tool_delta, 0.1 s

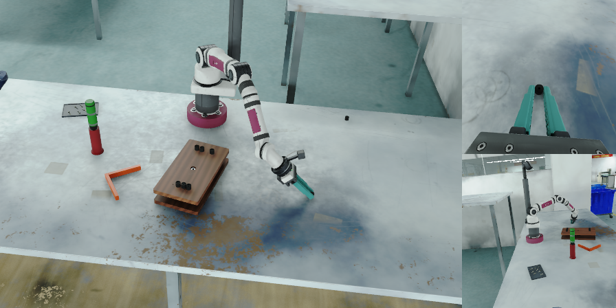R 325 1176 1294, 71 70 -6, -8 0 -100, 16. Camera 1191, 2 62 79, 100 -4 0

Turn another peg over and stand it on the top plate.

R503500497500500500494
